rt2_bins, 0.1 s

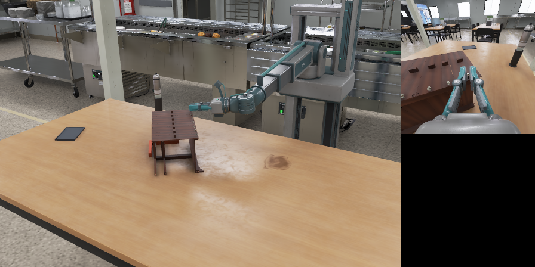R 816 -228 178, 33 -94 -12, -94 -33 0, 7. Base. Camera 2148 689 763, -76 -51 -40, -54 84 -3

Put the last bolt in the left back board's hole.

0 128 128 127 128 128 128 237 128 128 128
